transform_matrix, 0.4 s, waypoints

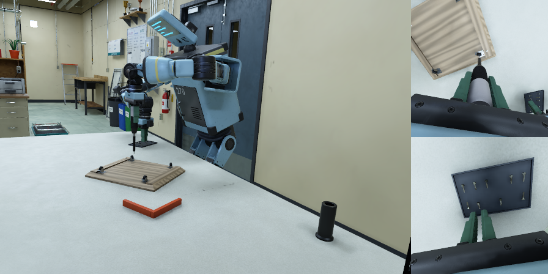R 327 -55 40, 1 1 -100, -84 -54 -1, 10. L 499 246 207, -1 0 -100, 0 -100 0, 31. Base. Camera 966 1506 419, -55 -81 -20, -83 55 6
right matrix: 0.539 -0.842 0.005 0.327 -0.842 -0.539 0.006 -0.055 -0.002 -0.008 -1.000 0.040; gripper: 0.010
left matrix: 1.000 0.001 -0.010 0.499 0.001 -1.000 0.005 0.246 -0.010 -0.005 -1.000 0.207; gripper: 0.031
base: 0.000 0.000 0.000

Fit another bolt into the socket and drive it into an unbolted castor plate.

right matrix: 0.566 -0.824 0.005 0.328 -0.824 -0.566 0.005 -0.057 -0.001 -0.007 -1.000 0.025
left matrix: 1.000 0.004 -0.009 0.499 0.004 -1.000 0.003 0.245 -0.009 -0.003 -1.000 0.190; gripper: 0.000
